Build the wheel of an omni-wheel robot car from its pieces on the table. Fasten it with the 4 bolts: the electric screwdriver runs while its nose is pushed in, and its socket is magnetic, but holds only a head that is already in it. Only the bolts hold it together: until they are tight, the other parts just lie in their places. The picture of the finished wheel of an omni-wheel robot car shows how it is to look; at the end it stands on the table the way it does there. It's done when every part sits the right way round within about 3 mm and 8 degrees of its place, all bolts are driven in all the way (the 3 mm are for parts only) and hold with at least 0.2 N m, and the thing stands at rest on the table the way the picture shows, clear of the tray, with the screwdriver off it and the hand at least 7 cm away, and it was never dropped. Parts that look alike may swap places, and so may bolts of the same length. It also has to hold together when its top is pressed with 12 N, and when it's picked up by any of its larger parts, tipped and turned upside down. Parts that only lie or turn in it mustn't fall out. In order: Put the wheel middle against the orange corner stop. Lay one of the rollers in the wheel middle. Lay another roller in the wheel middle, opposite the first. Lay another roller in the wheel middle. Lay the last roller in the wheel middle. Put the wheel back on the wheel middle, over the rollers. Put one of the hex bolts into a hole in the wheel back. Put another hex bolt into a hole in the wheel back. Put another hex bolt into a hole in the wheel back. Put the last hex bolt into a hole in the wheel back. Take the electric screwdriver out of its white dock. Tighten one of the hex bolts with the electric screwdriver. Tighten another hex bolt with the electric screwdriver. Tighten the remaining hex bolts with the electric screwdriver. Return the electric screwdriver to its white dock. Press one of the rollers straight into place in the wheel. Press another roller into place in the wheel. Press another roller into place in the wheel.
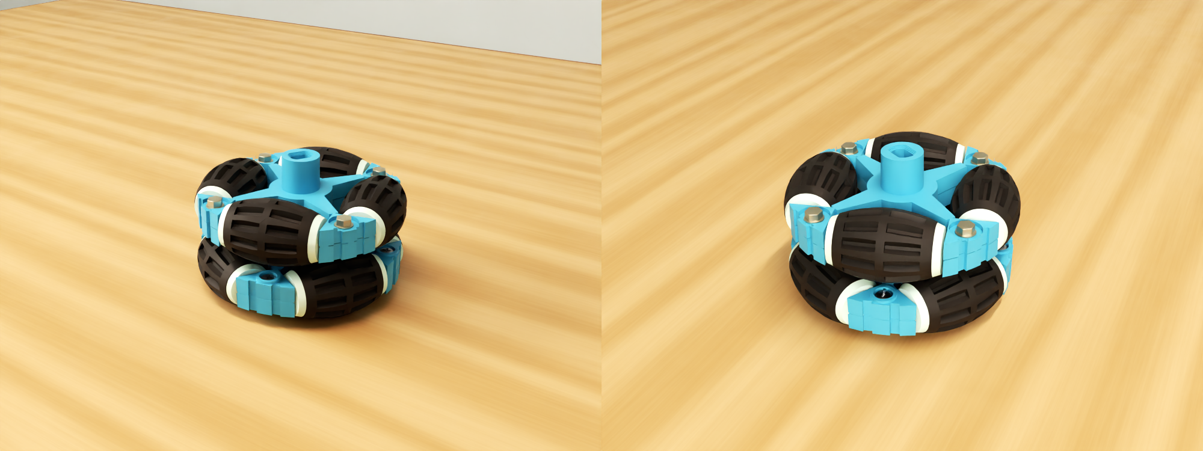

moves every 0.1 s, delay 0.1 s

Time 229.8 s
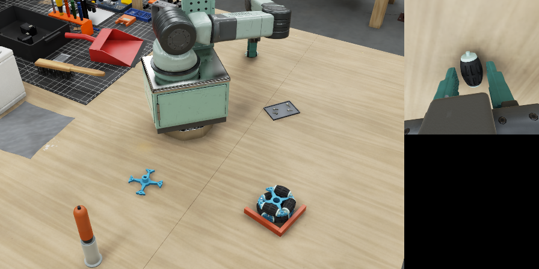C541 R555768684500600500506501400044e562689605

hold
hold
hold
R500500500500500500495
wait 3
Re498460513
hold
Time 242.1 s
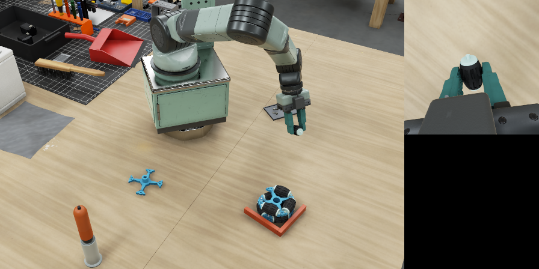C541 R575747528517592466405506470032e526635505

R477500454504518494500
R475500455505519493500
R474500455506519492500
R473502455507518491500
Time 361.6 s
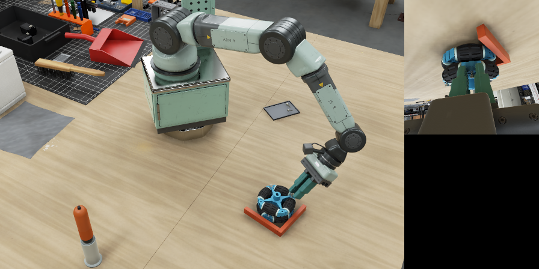C541 R565758473439576477538501407013e552658520

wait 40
R500498501
R503493502
R506485504
R508474506500500499500
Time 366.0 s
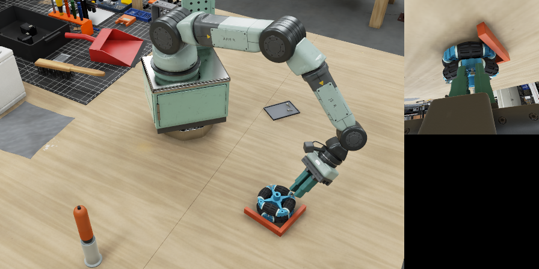C541 R566756474439576476538501407013e552657520

R509470512500500496500
R509482528501501490500
R509497544502502484500
R508506552503502481500
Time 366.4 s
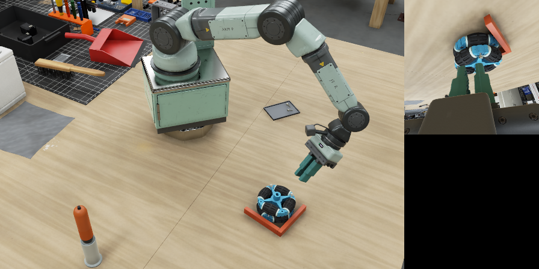C541 R569748480445580477537499407013e550645524

R507510554504502480500
R507510553504503480500
R508508552504503480500
R510507552504503480500
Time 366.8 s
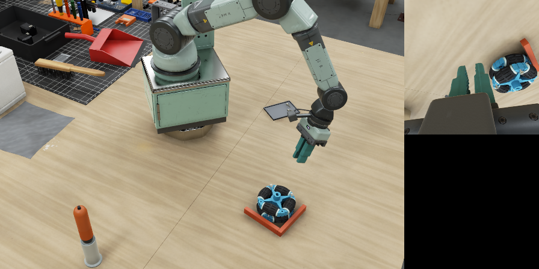C541 R573751505473595483532492406013e546630531

R512507554505503480500
R513506555505503480500
R513505554505503480500
R512507553506503480500
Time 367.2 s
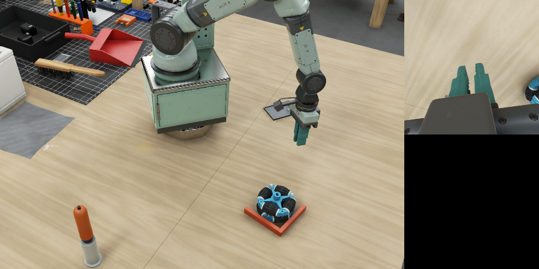C541 R578754528501599489525489404013e545622540

R510508553506503480500
R507508551506502481500
R506507552506502481500
R505507551506503481500
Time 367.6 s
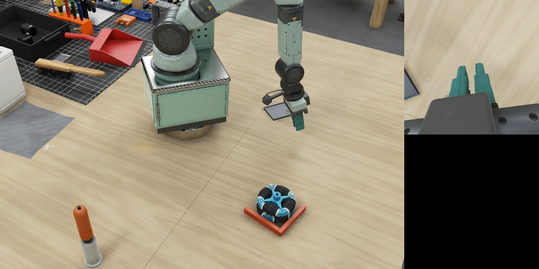C541 R582757548525597496519491402013e550621558

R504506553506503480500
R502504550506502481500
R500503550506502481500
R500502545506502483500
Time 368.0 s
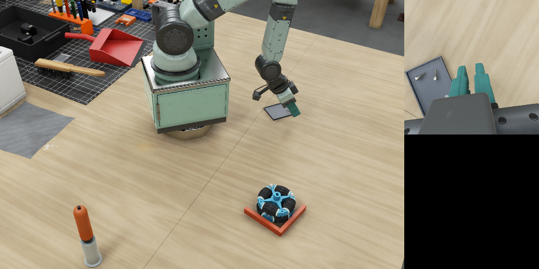C541 R583760572554584503513496401013e555628576

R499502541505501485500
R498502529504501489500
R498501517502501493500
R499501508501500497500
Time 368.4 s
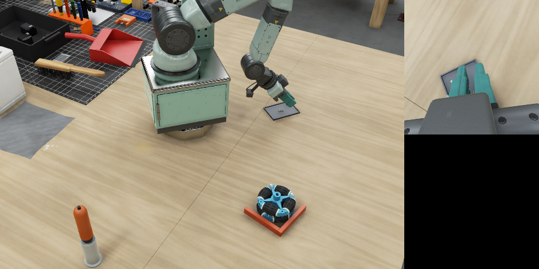C541 R583761586568573507510500401013e559638588

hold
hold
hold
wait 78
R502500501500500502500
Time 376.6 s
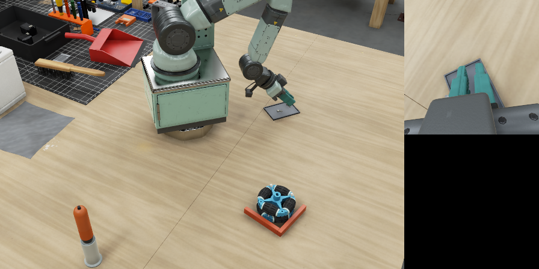C541 R582761588570571507510500401013e560640589

R507500503500500506500
R504500502499501510500
R486500497498501512500
R471500495499501512500
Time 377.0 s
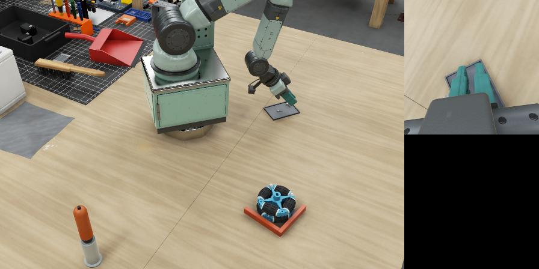C541 R583761589563578506509500400013e558636589

R471501495499501509500e496492500
R481501497
R491501498500500502500
hold
